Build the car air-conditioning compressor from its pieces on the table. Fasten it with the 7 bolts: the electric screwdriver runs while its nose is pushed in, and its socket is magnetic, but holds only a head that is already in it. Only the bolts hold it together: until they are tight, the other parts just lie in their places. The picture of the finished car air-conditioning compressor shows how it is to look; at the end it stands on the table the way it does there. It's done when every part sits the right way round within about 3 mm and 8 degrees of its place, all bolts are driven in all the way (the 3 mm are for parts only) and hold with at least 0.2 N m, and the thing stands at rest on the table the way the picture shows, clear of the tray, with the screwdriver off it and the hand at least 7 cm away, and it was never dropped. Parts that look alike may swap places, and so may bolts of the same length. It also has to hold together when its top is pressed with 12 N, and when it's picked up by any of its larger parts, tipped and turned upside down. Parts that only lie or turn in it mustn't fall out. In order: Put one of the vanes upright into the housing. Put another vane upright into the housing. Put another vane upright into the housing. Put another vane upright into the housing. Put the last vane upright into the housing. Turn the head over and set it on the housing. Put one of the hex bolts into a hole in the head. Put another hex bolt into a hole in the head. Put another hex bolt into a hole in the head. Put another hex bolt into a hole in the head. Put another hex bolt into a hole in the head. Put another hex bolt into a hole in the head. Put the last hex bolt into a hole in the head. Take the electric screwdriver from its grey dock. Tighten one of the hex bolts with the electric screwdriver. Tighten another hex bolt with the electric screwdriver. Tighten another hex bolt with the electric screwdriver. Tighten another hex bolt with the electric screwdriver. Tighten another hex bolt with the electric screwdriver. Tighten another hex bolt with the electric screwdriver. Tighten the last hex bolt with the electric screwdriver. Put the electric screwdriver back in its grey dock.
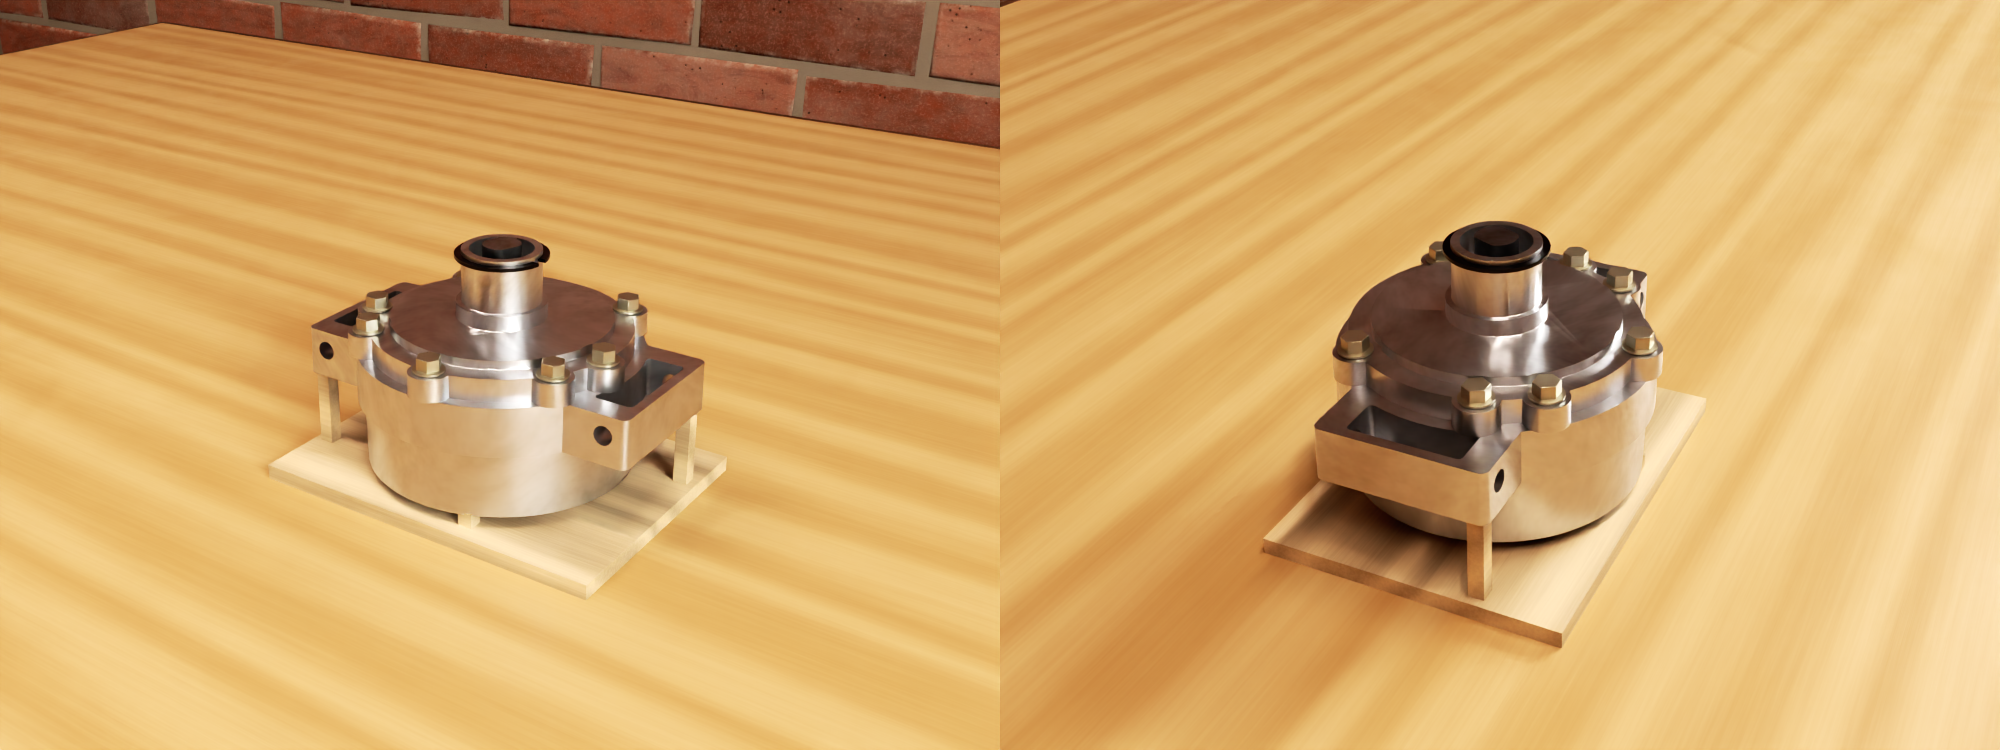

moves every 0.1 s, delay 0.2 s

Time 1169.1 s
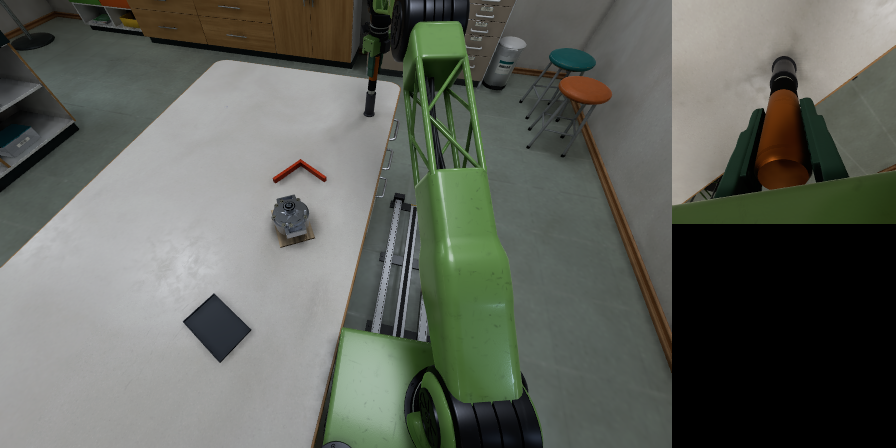C555 R537641521499600502567500574032e545557408 E510555

R500499500500500500500
R501499500499500499500
hold
hold
hold
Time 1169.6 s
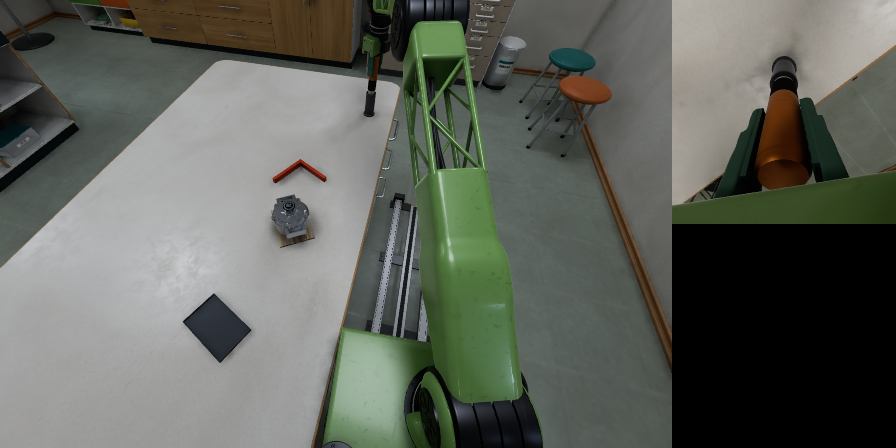C555 R537641521499600501567500574032e545556407 E510555

hold
R501500499500500499516
hold
hold
R501501500
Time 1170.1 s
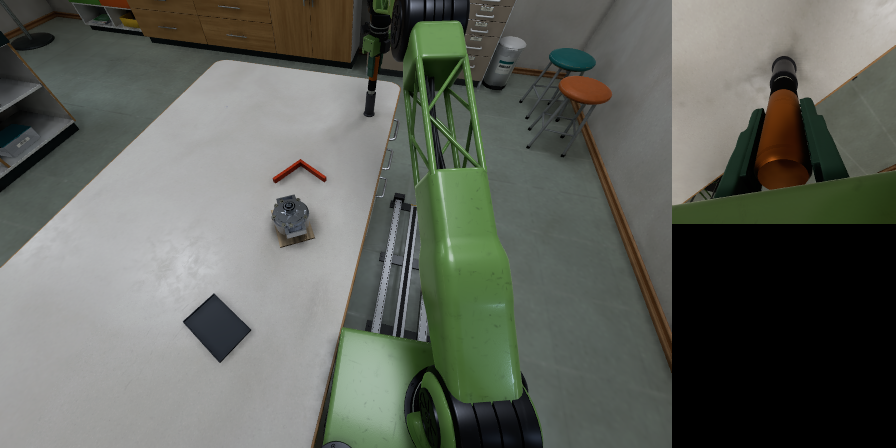C555 R537641521499600502567499574038e545556407 E510555

hold
R500500500
hold
hold
hold
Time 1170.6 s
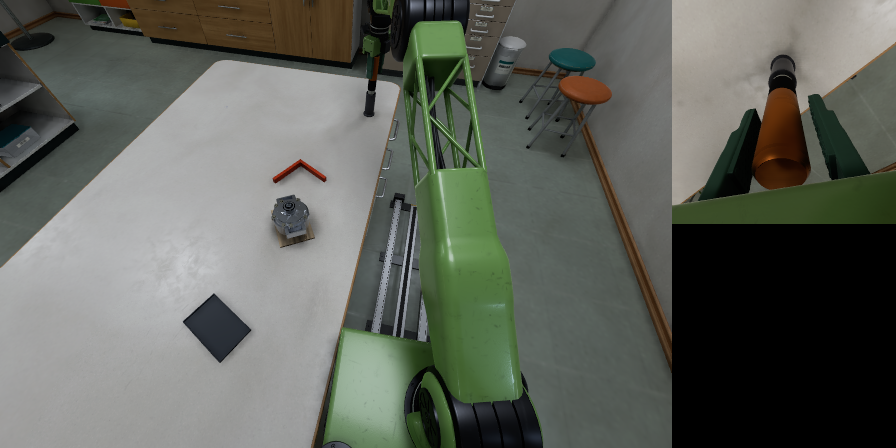C555 R537641521500600502567499574048e545556407 E510555

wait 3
R500500500500500500503
R500494500
R500485501500500500508
R499474500
R498466500500500500508
R498459499
R498457499499500500504
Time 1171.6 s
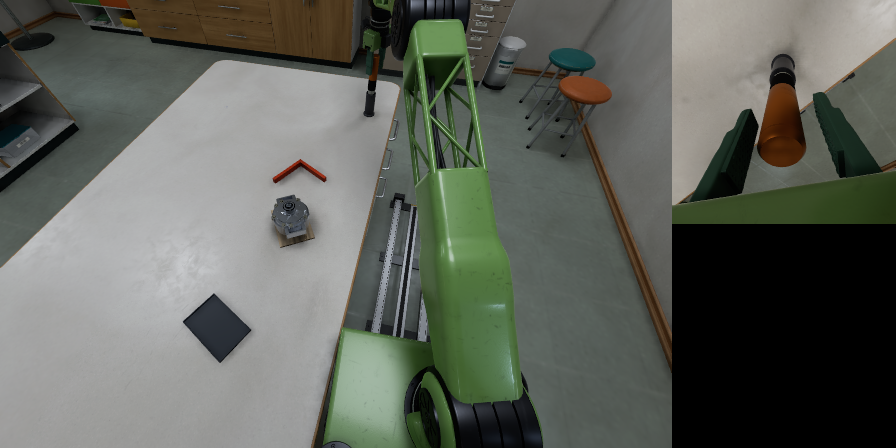C555 R537636521500600502567499574057e545555407 E510555

R499460499
R501466499500500500500
R502475500
R501484500
R500493501
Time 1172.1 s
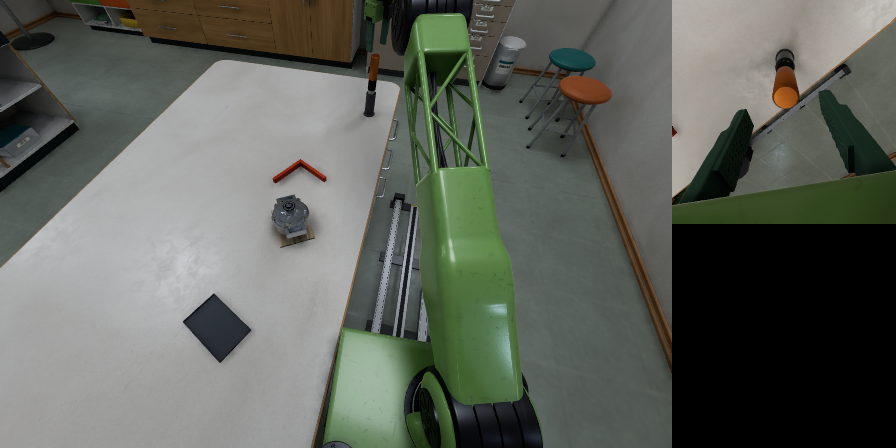C555 R537614521500600501567499574068e545552405 E510555

R501495500500500500505
R501497501
R500499501500500500495
hold
hold
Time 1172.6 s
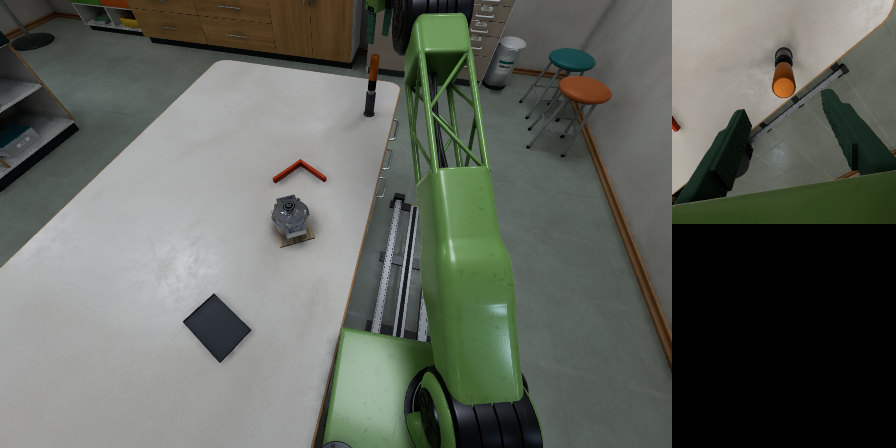C555 R537609521500600502567499574073e545553406 E510555

hold
hold
hold
hold
hold
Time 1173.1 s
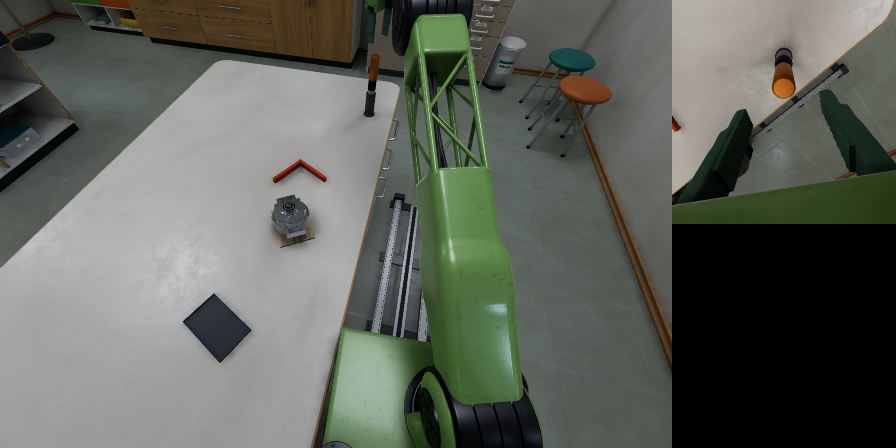C555 R537609521500600502567499574069e545553406 E510555

hold
hold
hold
hold
hold
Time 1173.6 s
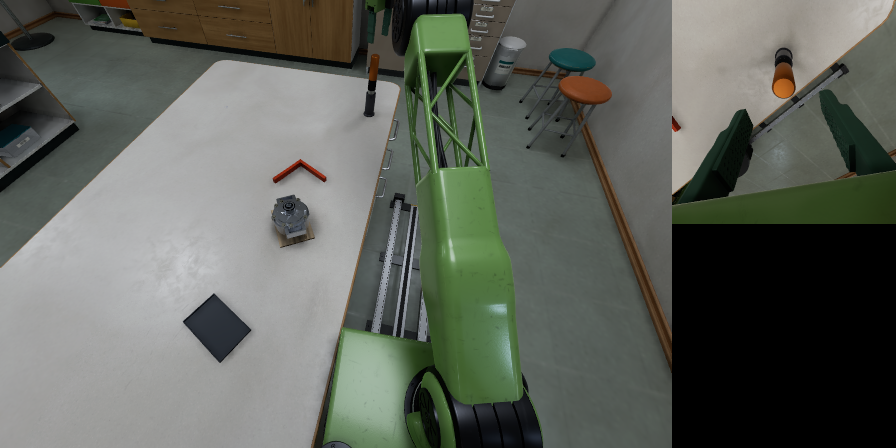C555 R537609521500600501567499574069e545553406 E510555

done
